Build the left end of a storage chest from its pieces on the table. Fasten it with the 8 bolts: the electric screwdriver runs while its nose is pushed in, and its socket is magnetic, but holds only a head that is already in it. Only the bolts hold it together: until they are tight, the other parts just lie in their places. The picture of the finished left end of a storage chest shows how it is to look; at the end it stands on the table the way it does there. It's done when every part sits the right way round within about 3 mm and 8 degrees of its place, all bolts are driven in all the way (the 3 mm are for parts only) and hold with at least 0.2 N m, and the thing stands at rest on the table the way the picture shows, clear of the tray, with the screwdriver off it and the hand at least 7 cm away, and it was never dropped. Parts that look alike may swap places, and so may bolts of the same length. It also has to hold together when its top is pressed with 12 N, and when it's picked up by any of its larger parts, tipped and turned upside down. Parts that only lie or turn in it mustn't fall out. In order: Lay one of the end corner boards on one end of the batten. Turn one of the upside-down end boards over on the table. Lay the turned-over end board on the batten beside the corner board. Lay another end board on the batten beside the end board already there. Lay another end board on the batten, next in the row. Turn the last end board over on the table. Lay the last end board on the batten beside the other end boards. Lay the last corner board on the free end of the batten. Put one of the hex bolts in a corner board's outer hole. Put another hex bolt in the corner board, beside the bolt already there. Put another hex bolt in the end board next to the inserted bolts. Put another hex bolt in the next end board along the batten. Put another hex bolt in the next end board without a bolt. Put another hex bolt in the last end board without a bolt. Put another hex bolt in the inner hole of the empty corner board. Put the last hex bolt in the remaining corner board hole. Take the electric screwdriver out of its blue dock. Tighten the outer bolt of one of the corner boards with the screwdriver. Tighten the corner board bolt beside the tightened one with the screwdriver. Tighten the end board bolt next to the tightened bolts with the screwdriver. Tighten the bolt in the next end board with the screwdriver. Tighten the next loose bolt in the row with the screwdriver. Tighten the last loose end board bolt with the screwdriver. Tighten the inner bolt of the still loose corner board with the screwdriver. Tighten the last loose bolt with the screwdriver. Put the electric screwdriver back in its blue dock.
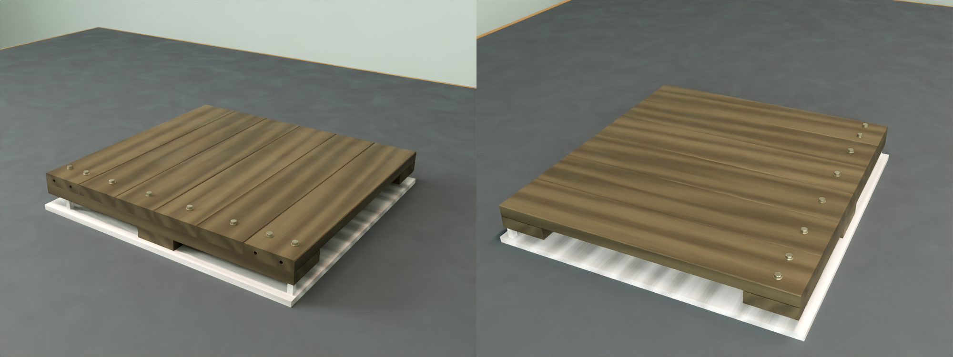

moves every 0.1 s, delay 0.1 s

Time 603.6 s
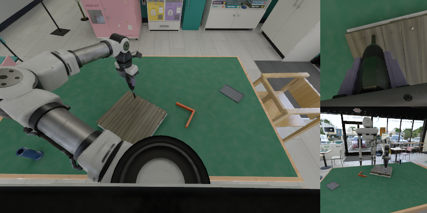C558 R458633371500600499583500445034e422553291

R502490498
R504485497
R511484493
R518491488
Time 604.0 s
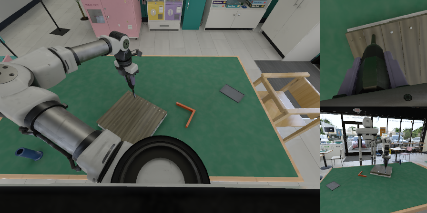C558 R459629370499600499583500445034e423550289

R522498486
R521500486
R516501489
R510502493
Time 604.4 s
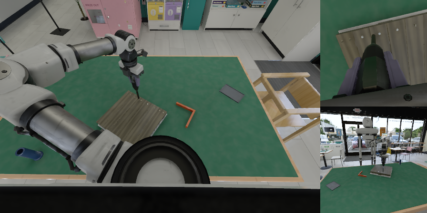C558 R467627365499600499583500445034e423547289

R505502498
hold
hold
hold
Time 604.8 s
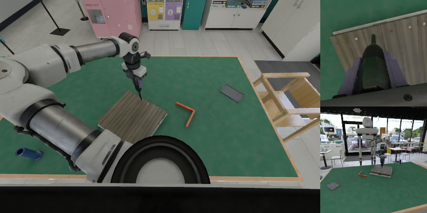C558 R470628364499600499583500445034e424547289

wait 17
R500500499
R500502499
R500505499
R500505500
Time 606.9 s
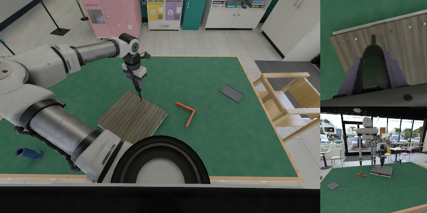C558 R469629364500600499583500445034e423547289

R500506499
hold
hold
R500504499
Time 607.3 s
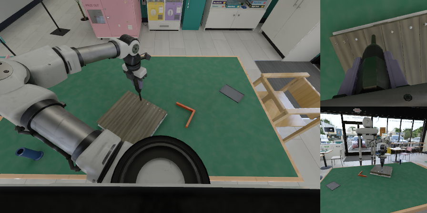C558 R470630364499600499583500445034e423548289

hold
R500504499
R500504500
R500505500
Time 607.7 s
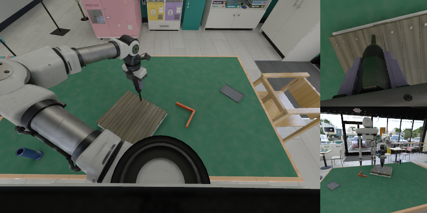C558 R469630364499600499583500445034e423548289

hold
hold
R500504499
hold
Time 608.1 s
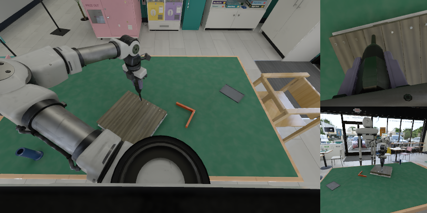C558 R469631364499600499583500445034e423548290

R500505499
hold
hold
hold
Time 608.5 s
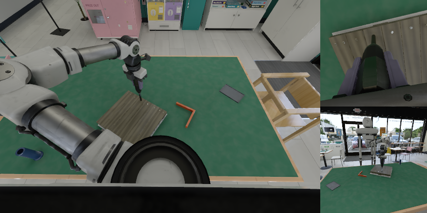C558 R469631364499600499583500445034e423548290

R500505499
hold
hold
hold
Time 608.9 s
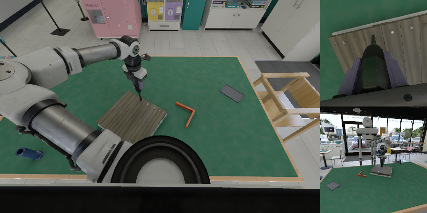C558 R469631364499600499583500445034e423548290

hold
R500505499
hold
hold
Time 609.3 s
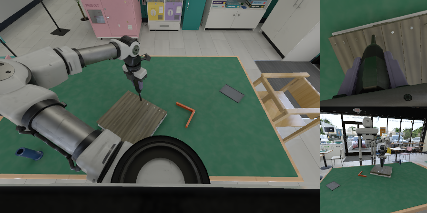C558 R469631364499600499583500445034e423548290

R500505500
hold
hold
R500505499
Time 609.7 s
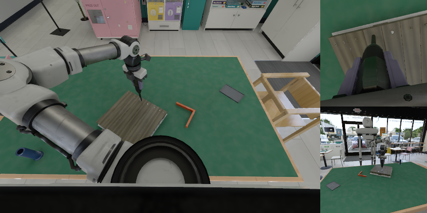C558 R469631364499600499583500445034e423548290

hold
hold
hold
hold
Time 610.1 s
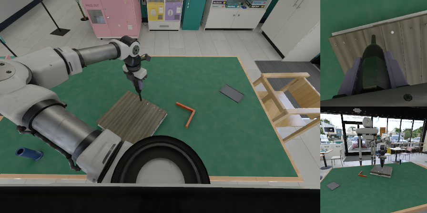C558 R469631364499600499583500445034e423548290

R500505499
hold
hold
hold
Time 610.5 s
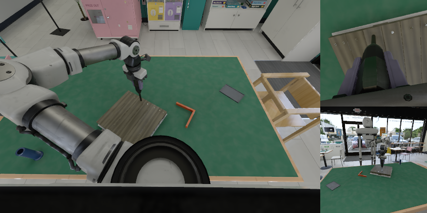C558 R469632364499600499583500445034e423549290

R500505499
hold
hold
R500505500
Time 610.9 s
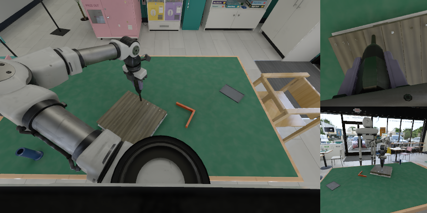C558 R469632364499600499583500445034e423549290

hold
R500505499
R500505499
hold
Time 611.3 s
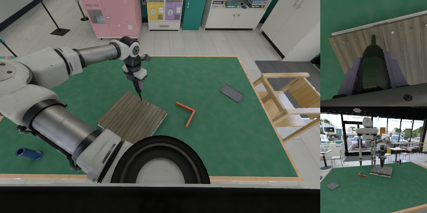C558 R469632364499600499583500445034e423549290

hold
hold
R500505499
hold
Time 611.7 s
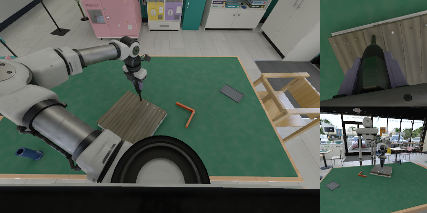C558 R469632364499600499583500445034e423549290

hold
R500505499
hold
R500506499
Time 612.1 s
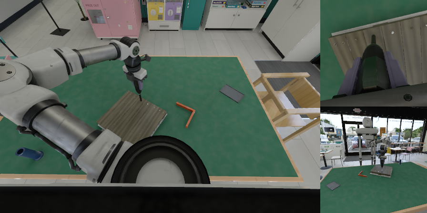C558 R469632364499600499583500445034e423549290

hold
R500505500
hold
hold
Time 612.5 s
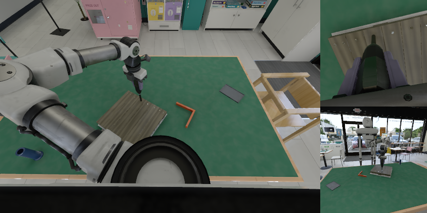C558 R469632364499600499583500445034e423549290

R500505499
hold
hold
R500505499
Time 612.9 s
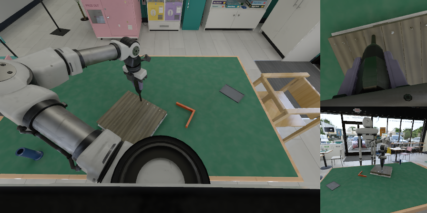C558 R469632364499600499583500445034e423549290

hold
R500506499
hold
R500505499
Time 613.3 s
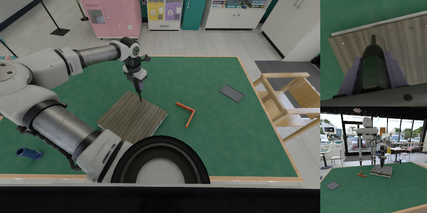C558 R469632364499600499583500445034e423549290

hold
hold
hold
hold
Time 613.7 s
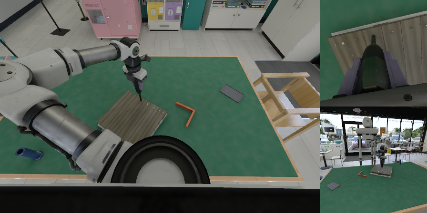C558 R469632364499600499583500445034e423549290

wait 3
Re502497502
R500501499
R500496499
R502489498e498502498
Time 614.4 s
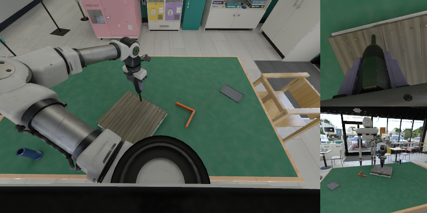C558 R469632364499600499583500445034e424548290

R505485497e496507497
R512485492
R518493488
R521498486
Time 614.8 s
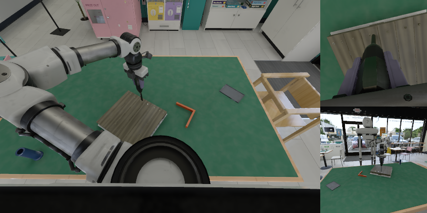C558 R473627361500600499583500445034e423549289

R521499487
R515501490
R509503494
hold
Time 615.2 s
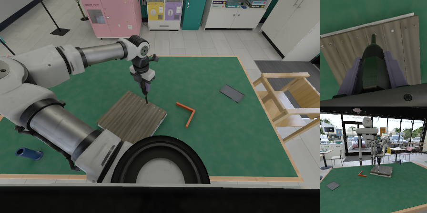C558 R480628357499600499583500445034e424547289

hold
R500499500
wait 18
R501501500
R501504500
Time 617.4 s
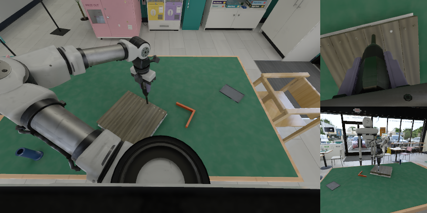C558 R480629357500600499583500445034e424547289

R501505500
R500505499
R500505499
hold
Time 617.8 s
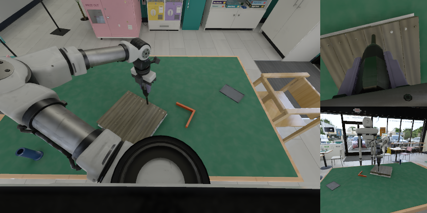C558 R480630357499600499583500445034e424548290

R500504500
R500504500
hold
R500504499
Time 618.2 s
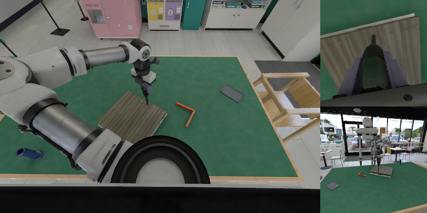C558 R480631357499600499583500445034e424548290

hold
R500505499
hold
hold
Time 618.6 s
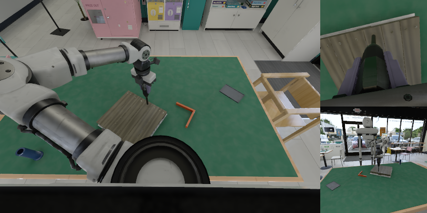C558 R480631357499600499583500445034e424548290

hold
R501504500
R501505500
hold
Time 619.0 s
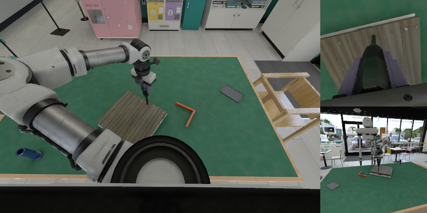C558 R480631357499600499583500445034e424548290

hold
hold
hold
hold
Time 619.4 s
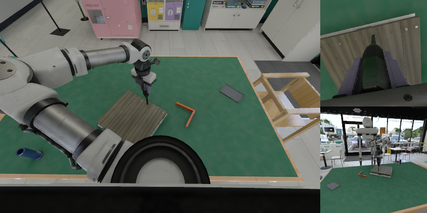C558 R480631357499600499583501445034e424548291

R500505499
hold
hold
hold
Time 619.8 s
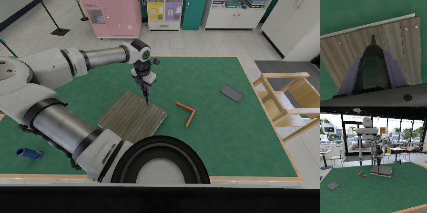C558 R480631357499600499583500445034e424548291

hold
hold
hold
hold
